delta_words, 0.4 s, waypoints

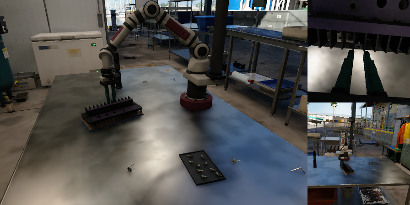R -223 427 1001, 0 100 0, -83 0 -55, 19. Camera 480, -1 40 92, 100 2 0

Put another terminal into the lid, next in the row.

R right 0 tipaway 0 close 8
